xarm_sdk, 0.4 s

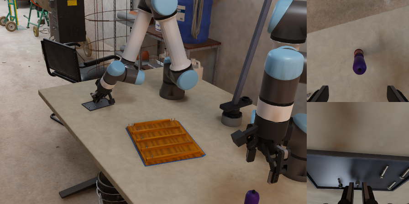R 492 -515 790, 12 -59 -80, 98 20 0, 13. L 543 581 1056, 1 0 -100, -26 -97 0, 85. Camera 1157 989 1547, -51 -75 -43, -83 55 4
right.set_servo_cartesian([491.7, -514.7, 790.4, 179.9, 36.9, 101.5])
right.set_gripper_position(132)
left.set_servo_cartesian([542.7, 580.9, 1056.5, -179.9, -0.3, -14.9])
left.set_gripper_position(850)

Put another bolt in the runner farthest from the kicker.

right.set_servo_cartesian([492.0, -514.6, 788.7, 179.9, 36.8, 101.5])
right.set_gripper_position(62)
left.set_servo_cartesian([542.7, 580.9, 1056.5, -180.1, -0.1, -14.9])
